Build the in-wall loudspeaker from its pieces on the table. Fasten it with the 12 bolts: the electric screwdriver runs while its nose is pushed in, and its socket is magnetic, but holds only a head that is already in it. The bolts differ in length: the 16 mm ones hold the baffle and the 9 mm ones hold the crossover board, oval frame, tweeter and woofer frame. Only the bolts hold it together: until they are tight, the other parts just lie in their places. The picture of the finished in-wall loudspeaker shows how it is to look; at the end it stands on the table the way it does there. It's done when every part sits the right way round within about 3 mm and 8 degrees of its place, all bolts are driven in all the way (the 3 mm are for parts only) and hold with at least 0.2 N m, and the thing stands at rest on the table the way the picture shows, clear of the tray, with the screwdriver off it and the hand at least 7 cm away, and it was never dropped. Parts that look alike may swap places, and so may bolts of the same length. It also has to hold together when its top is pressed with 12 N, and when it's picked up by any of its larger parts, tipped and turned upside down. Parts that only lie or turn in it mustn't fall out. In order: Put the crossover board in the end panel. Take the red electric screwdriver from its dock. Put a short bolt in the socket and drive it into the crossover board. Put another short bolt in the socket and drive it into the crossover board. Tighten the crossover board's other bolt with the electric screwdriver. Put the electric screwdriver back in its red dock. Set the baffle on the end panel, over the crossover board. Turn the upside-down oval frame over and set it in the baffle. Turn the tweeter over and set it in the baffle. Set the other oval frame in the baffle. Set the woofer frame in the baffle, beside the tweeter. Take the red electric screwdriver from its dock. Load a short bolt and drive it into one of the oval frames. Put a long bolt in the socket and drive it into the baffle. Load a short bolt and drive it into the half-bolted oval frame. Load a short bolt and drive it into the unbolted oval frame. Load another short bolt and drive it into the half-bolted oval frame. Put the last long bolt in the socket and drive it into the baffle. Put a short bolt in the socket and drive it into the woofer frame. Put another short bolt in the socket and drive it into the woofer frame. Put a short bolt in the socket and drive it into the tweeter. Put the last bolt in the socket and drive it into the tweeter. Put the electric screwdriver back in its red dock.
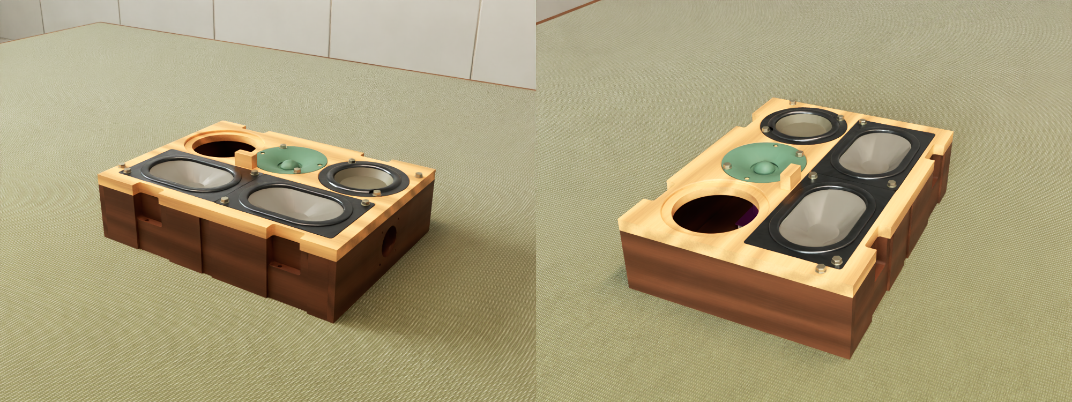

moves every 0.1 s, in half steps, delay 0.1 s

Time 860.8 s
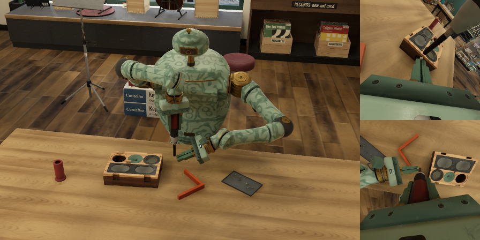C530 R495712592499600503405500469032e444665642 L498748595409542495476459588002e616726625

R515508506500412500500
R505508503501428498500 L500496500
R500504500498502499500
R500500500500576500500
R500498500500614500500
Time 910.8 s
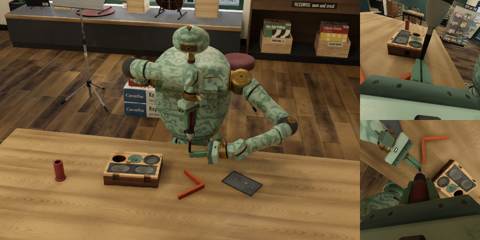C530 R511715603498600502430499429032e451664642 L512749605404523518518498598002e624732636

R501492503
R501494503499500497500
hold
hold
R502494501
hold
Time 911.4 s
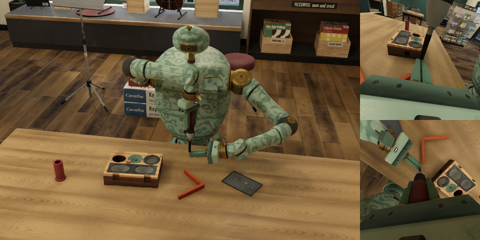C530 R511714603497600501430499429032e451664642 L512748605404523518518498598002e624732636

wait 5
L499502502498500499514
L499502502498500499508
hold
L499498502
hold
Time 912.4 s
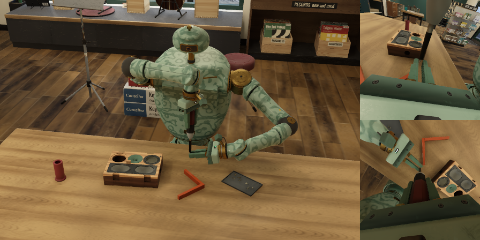C530 R512714603498600501430500429032e451664642 L512749605404523517518499598010e624732636

hold
hold
hold
hold
hold
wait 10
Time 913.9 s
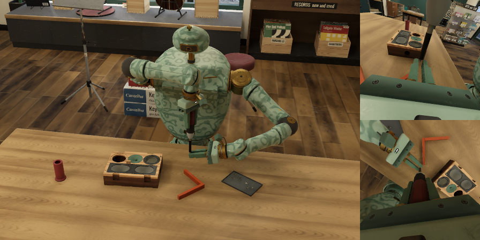C530 R512714603498600501430500429032e451664642 L512749605404523517518499598010e624732636

hold
hold
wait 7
R499492502 L504498502e503492499
R496488500 L506500501
R492484498 L512500499501500498500
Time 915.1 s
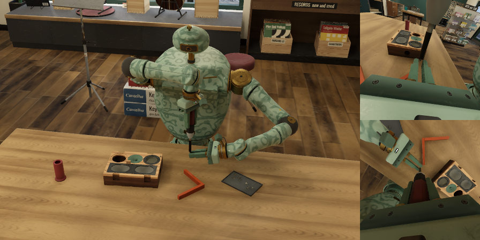C530 R511714603498600501430500429032e451664642 L513749605404523517518499598010e624731636

R475486492 L521502498497500492500
R454490485 L533506492491502482500
R433496477 L547514488485504468500
R417502469 L559520485479506453497
R410504465 L573524481476508442500
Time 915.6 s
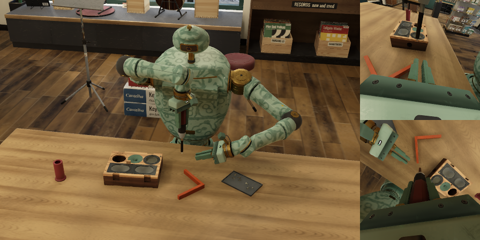C530 R498712597498600501430500429032e442663643 L523752602412545516520504598010e629722636

R409502467 L582526477474512437500
R409500467 L587528475476514434500
R407498466 L589526471477514432500
R406498468 L591524472477516432500
R408500469 L591522472479518431500
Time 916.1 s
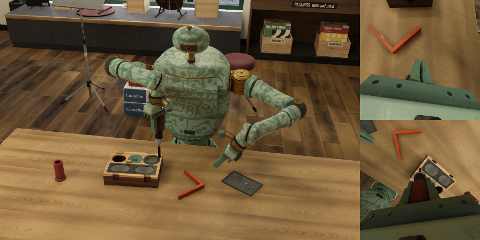C530 R476713589499600501430500429032e432665646 L542759596447584510534510594004e630709634

R411506468 L587520475482518435500
R414516470 L578514475485516441500e473452477
R426524473 L564510481491512452500
R443528480 L545508487493510465500
R464526486 L525508495497506480500
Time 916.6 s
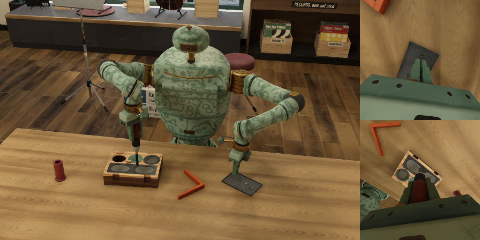C530 R455718581499600501430500429032e424668647 L562763590494600502549501587004e625698629

R484522492 L509506500498502490500
R495512497 L503504504
R499506502 L501504503
R501500503
hold
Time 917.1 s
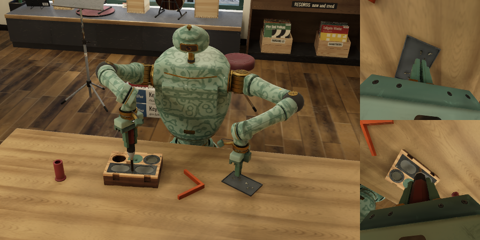C530 R451723579498600501430500429032e422671647 L564765589501600501550499587004e623697628

hold
hold
hold
hold
hold
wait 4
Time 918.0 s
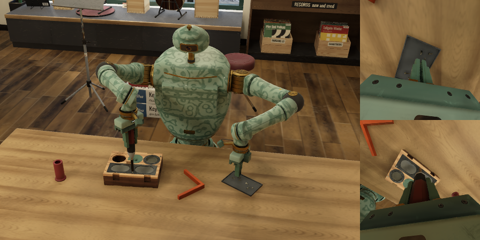C530 R451723579498600501430500429032e422671647 L564765589501600501550499587004e623697628

hold
hold
hold
hold
hold
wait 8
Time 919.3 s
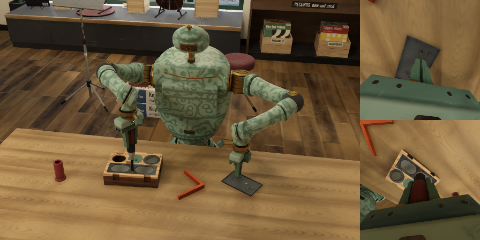C530 R451723579498600501430500429032e422671647 L564765589501600501550499587004e623697628

hold
hold
hold
hold
hold
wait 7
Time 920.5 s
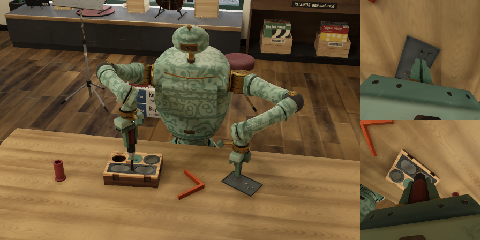C530 R451723579498600501430500429032e422671647 L564765589501600501550499587004e623697628

hold
hold
hold
hold
hold
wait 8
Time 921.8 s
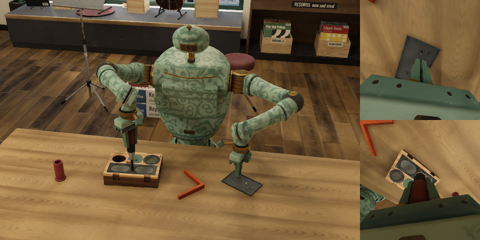C530 R451723579498600501430500429032e422671647 L564765589501600501550499587004e623697628

hold
hold
hold
hold
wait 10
R500498504 L496506503493502487500
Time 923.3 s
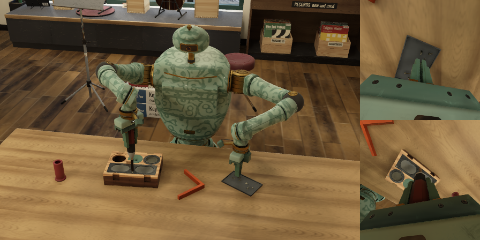C530 R451723579498600501430500429032e422671647 L564765589501600501550499587004e623697628

R499500506 L490520506480502465500
R496504507 L488526505475500460500
R497506505 L491520504
R501504503 L498514504
L502508501
